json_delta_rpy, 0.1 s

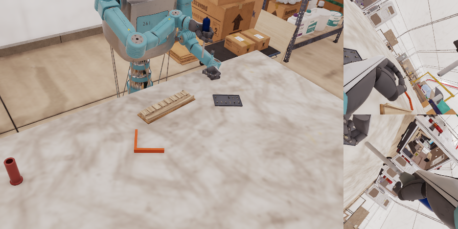R 499 92 342, 97 -25 -5, 25 97 -2, 0, tips 37 64 102, 20 34 73, 5 33 72. L 484 108 127, 9 -97 24, -100 -9 -2, 0, tips 18 -40 106, 19 -53 108, 6 -43 70. Base. Camera 1548 -922 1060, -61 47 -64, 57 82 6

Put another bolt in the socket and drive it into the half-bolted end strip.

{"right": {"position": {"x": 2.2, "y": -0.3, "z": -1.5}, "rotation": {"roll": -0.1, "pitch": -0.3, "yaw": -0.5}}, "left": {"position": {"x": -0.1, "y": -1.0, "z": -0.3}, "rotation": {"roll": 0.0, "pitch": 0.0, "yaw": 0.5}}}
